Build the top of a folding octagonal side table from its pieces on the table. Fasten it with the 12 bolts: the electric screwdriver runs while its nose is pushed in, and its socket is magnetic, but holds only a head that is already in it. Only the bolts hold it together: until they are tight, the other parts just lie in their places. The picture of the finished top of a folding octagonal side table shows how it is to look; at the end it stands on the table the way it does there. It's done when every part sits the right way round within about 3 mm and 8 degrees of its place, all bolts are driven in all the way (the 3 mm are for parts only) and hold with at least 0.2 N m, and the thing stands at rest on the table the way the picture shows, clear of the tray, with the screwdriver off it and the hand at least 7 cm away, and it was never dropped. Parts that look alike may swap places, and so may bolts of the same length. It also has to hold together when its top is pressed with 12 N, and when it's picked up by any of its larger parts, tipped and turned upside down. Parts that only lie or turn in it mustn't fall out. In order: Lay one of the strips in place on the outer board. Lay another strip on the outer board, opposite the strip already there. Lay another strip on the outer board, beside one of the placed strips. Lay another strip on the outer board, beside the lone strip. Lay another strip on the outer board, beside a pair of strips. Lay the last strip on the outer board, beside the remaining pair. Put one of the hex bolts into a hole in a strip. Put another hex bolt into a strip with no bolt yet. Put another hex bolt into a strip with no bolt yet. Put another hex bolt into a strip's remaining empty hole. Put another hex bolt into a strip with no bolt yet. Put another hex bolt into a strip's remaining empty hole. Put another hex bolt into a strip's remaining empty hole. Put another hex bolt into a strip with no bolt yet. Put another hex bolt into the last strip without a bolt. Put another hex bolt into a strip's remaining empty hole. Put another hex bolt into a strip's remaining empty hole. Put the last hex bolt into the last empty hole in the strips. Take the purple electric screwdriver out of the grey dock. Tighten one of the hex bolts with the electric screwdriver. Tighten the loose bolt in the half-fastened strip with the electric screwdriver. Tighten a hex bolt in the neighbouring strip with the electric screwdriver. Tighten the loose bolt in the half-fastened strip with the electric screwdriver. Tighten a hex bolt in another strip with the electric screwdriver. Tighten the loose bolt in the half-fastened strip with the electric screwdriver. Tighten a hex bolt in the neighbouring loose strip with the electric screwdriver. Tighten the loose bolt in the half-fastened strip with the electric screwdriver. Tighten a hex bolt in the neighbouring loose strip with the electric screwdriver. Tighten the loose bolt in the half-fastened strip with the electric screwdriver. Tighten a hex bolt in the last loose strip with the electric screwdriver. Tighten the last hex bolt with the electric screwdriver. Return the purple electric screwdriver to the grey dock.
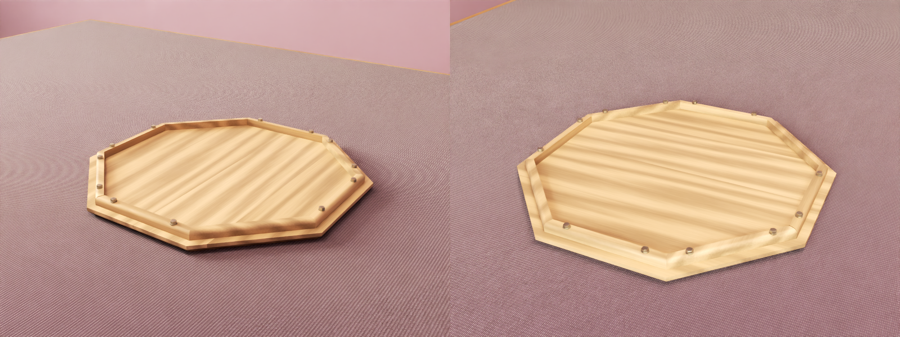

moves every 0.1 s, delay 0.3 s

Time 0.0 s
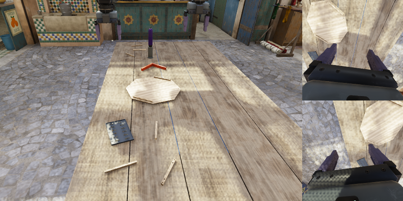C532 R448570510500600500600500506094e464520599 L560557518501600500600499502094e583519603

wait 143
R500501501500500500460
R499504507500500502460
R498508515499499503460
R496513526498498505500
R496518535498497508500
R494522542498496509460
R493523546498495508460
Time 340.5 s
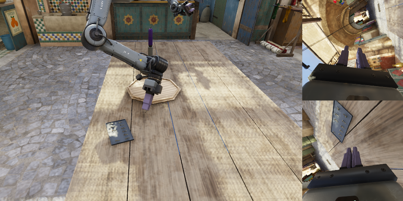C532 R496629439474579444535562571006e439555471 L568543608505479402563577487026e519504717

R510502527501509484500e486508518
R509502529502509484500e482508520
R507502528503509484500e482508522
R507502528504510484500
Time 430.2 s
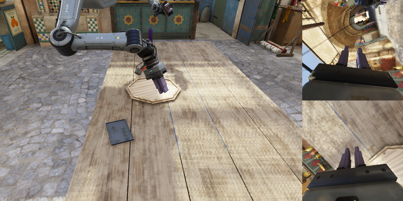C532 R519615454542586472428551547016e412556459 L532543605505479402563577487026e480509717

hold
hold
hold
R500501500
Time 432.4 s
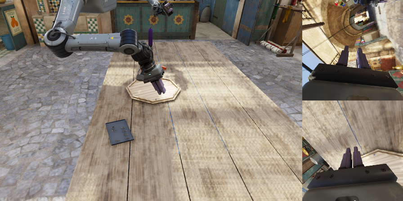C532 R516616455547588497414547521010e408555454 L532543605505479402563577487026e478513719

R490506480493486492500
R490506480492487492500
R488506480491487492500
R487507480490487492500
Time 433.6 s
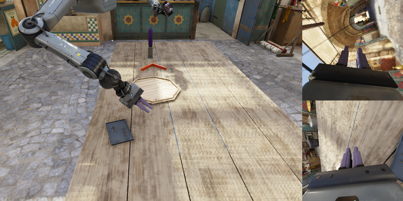C532 R501624430571570508443564449010e387546454 L532543605505479402563577487026e478513719

R484505487489488494500
R483506487489488495500
R483508487488488495500
R483508488488488495500
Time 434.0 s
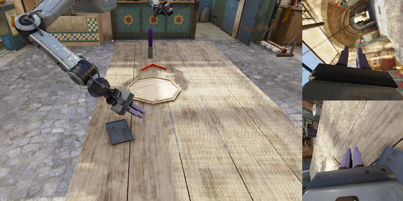C532 R494625424576564510460558429010e385542454 L532543605505479402563577487026e478513719

R483508489489487495500
R483508490489487495500
R484507491488488495500
R484508492488488496500
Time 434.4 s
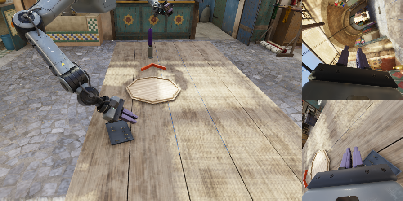C532 R487629418579560513480546414010e385540452 L532543605505479402563577487026e478513719

R483508493489487496500
R482507493489487496500
R481508494489487496500
R482509496489486496500
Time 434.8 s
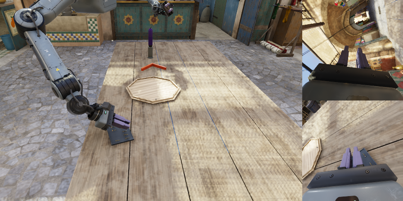C532 R479632414580557519501530405010e387538450 L532543605505479402563577487026e478513719

R484509497490487496500
R485509496491488497500
R488507497493490498500
R492504498495494498500
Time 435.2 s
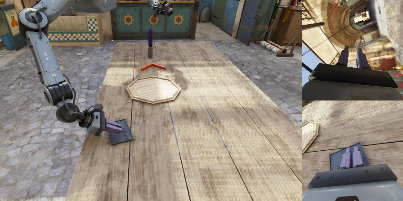C532 R471636412579556526523513403010e392538449 L532543605505479402563577487026e478513719

R495502499497497499500
hold
R500500500
hold
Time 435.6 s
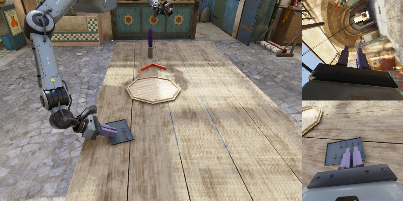C532 R466638410577556531537501407010e396540448 L532543605505479402563577487026e478513719

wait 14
R501500500
R505501502500499500500
R511502504
R517501507
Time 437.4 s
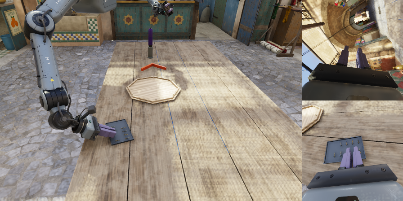C532 R465639410577556531538500407010e396540448 L532543605505479402563577487026e478513719

R521502509
R520503508
R518503506
R511505503
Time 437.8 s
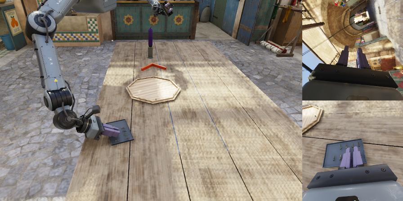C532 R470639412576556532538500408010e397540448 L532543605505479402563577487026e478513719

R505506501
R501506501
R500504500
R499502500
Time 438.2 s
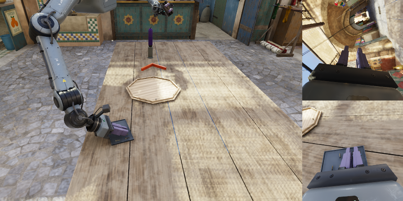C532 R477641415576556532538500408010e400542448 L532543605505479402563577487026e478513719

hold
hold
R500501501500500500490
hold
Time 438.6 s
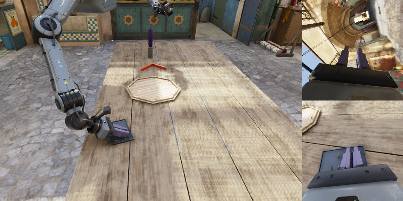C532 R477643415577556532539500408010e402543448 L532543605505479402563577487026e478513719

hold
hold
hold
hold
hold
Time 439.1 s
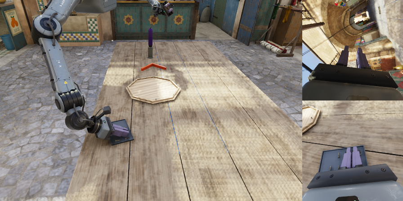C532 R477643415577556532539499408006e402543448 L532543605505479402563577487026e478513719

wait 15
R499499500
R499495500
R504487500499499501500
R511480500497497501500
R522477500494495502500
R533478501492493503500e511480490
